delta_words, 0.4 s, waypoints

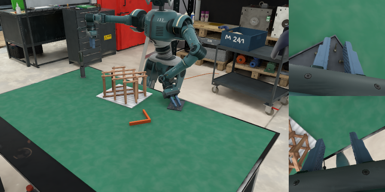R -394 520 1908, -1 100 0, -49 0 87, 46. L 222 790 1464, 40 59 -70, -87 0 -50, 24. Base. Camera 821, 0 44 90, 100 -1 0

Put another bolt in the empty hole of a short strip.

R right 0 L down 1 tipaway 0 open 7 B500500500
